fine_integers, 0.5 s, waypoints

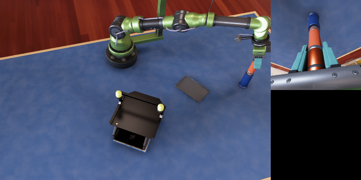R 344 558 176, 15 24 -96, -85 52 0, 34. Camera 962 -178 1086, -55 15 -82, 26 97 0
34414,55835,17623,-14121,25158,2048,3440

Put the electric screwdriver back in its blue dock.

34460,55823,17956,-14107,25122,2035,5240
